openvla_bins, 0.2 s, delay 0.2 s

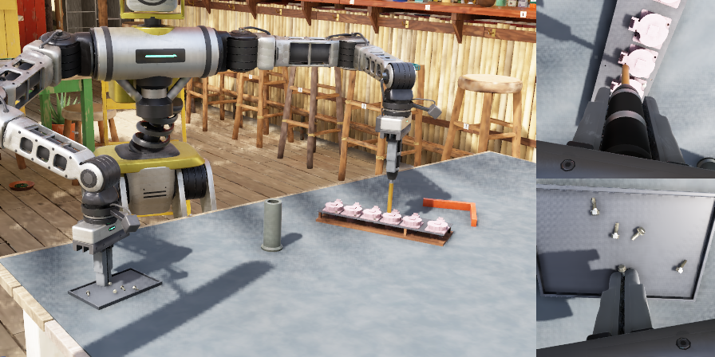R -313 191 1338, -2 96 29, -42 25 -87, 2. L 293 -32 1643, -2 96 28, -39 25 -88, 30. Base. Camera 589, 2 -96 -29

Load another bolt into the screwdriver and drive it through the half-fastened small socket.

128 128 128 128 128 128 0 128 128 128 128 128 128 0 128 128 128
